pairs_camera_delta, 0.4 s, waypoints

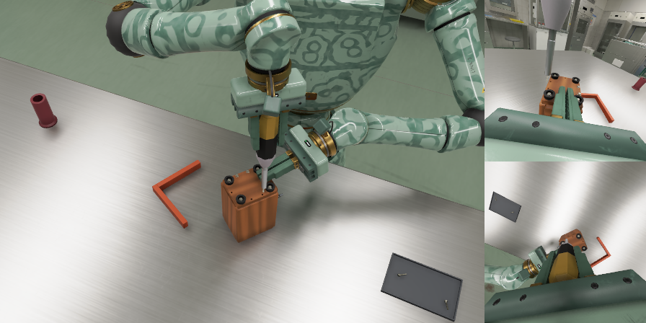R 43 -38 821, 3 73 69, -97 19 -16, 33. L 44 28 976, -87 48 -12, -46 -68 57, 3. Base. Camera 933, 0 -63 -78

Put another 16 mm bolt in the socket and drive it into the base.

R: position x=-2 y=+2 z=+6 rotation rx=+0.5 ry=+0.1 rz=-0.2 grip=-33 | L: position x=+0 y=+10 z=+12 rotation rx=+1.2 ry=+1.4 rz=-1.4 grip=+4 | base forward=+0 left=+0 turn_left=+0.0
